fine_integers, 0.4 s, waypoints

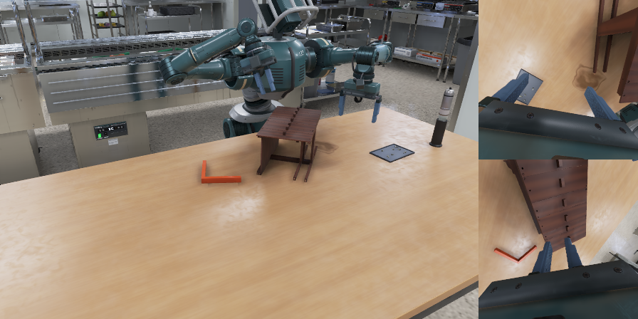R 388 -267 273, 42 15 -89, 62 67 40, 26. L 514 34 170, 0 -1 -100, -90 -44 0, 110. Base. Camera 1421 -913 621, -79 41 -45, 46 89 0
38772,-26711,27339,10673,25484,4338,2556,51410,3400,17048,26593,-16603,103,11000,0,0,0

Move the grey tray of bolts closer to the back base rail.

38767,-26682,27355,10674,25485,4333,2556,55537,17977,11195,24231,-19956,49,11000,-1,21,-1
